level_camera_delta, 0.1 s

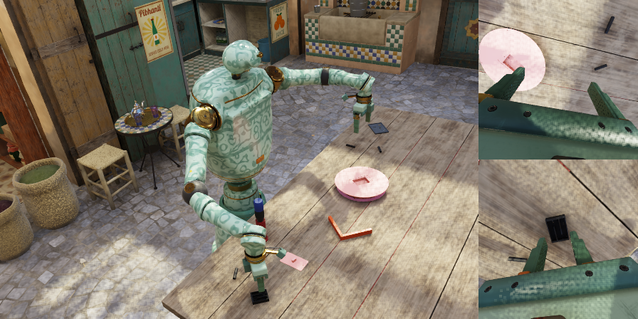R -55 1094 929, 1 100 -2, 19 -2 -98, 41. L 470 938 1671, 0 100 0, 63 0 77, 110. Base. Camera 1173, -6 54 84, 99 11 0

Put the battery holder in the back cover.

R502502499502500502500 L499501500500500500500 B500500500
